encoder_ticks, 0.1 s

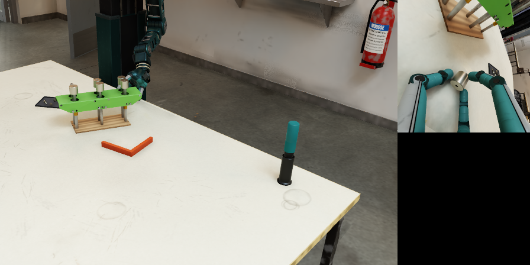R joints 59 -28 114 17 -41 67, 200 -289 786, -4 -85 -53, -87 -23 43, 39, tips 0 -33 152, 16 9 153, -27 16 153. Torso joints 675. Base. Camera 1596 -1465 1572, -56 69 -46, 76 65 5
2715,1728,3346,2242,1579,2815,39,0,-33,152,16,9,153,-27,16,153,675,0,0,2048

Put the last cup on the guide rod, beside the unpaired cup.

2715,1728,3345,2242,1580,2814,19,0,-20,149,8,5,147,-13,8,147,675,0,0,2048
